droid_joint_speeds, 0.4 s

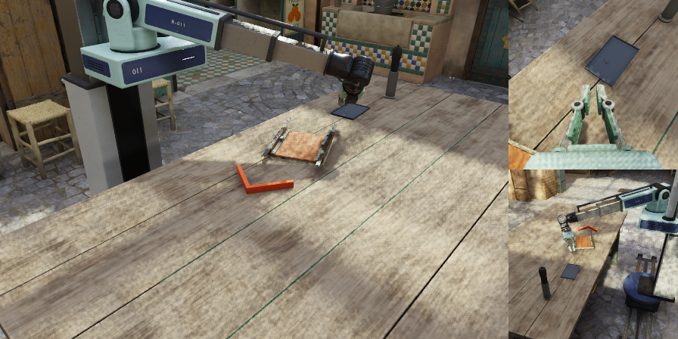R joints -30 77 144 144 45 -91 71, 565 484 88, -51 52 -68, 72 69 0, 11. Torso joints 680. Base. Camera 1292 -750 610, -60 63 -50, 73 68 0

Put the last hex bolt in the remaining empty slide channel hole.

[-0.14, -0.12, 0.065, 0.065, 0.50, -0.26, -0.13, 0.89, 0.000, 0.000, 0.000, 0.000]
